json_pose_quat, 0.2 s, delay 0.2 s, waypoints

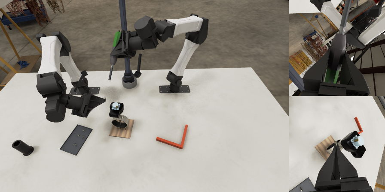R 307 -82 193, -15 77 -61, 50 60 63, 2. L 163 -22 334, -29 -92 -26, 57 -38 73, 30. Camera 752 130 717, -66 -3 -75, -1 100 -3
{"right": {"position": [0.307, -0.082, 0.193], "rotation": [0.181, -0.202, -0.875, -0.401], "gripper": 0.002}, "left": {"position": [0.163, -0.022, 0.334], "rotation": [0.532, 0.775, 0.163, -0.299], "gripper": 0.030}}

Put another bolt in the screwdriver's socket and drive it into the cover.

{"right": {"position": [0.289, -0.071, 0.216], "rotation": [0.208, -0.231, -0.860, -0.405], "gripper": 0.000}, "left": {"position": [0.164, -0.022, 0.333], "rotation": [0.531, 0.776, 0.165, -0.297], "gripper": 0.020}}
